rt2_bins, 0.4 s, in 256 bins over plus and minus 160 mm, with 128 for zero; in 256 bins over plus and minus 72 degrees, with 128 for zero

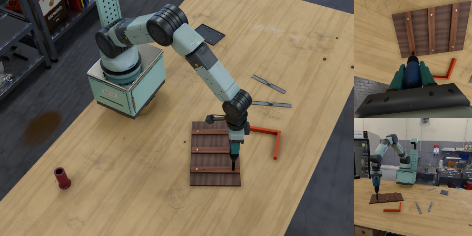R 546 -129 174, 0 0 -100, -50 86 0, 36. Camera 917 -1001 1465, -37 53 -77, 86 51 -6

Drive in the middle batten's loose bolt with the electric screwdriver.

0 127 130 130 126 127 128 185
